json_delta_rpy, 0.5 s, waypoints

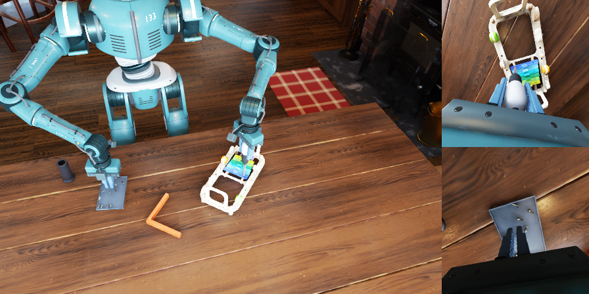R 438 -190 31, 0 0 -100, 26 97 0, 7. L 523 306 165, 1 0 -100, -95 -30 0, 34. Base. Camera 1309 -23 1074, -66 20 -72, 26 96 2

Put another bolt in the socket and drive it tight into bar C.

{"right": {"position": {"x": 0.3, "y": 0.2, "z": -0.1}, "grip": 0.08}, "left": {"position": {"x": -0.4, "y": 1.3, "z": 1.8}, "rotation": {"roll": 0.6, "pitch": 0.3, "yaw": 0.5}, "grip": 0.00}, "base": {"forward": 0.1, "left": 0.6, "turn_left": 0.0}}
